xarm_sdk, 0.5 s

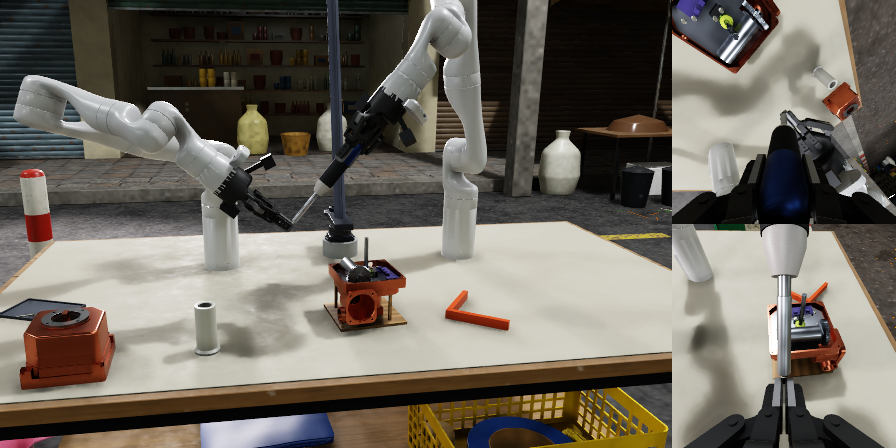R 399 -191 206, 0 77 -64, 100 1 0, 2. L 398 -49 344, 0 -64 -77, 76 -50 42, 32. Camera 1592 -265 513, -96 15 -25, 16 99 0
right.set_servo_cartesian([399.1, -190.6, 206.0, 179.7, -50.5, 90.6])
right.set_gripper_position(19)
left.set_servo_cartesian([398.2, -49.0, 344.1, 151.7, 28.8, 42.3])
left.set_gripper_position(318)

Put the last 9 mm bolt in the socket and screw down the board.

right.set_servo_cartesian([399.6, -188.5, 213.0, 179.4, -37.8, 90.9])
right.set_gripper_position(8)
left.set_servo_cartesian([397.0, -49.9, 343.9, 144.0, 18.3, 23.5])
left.set_gripper_position(221)
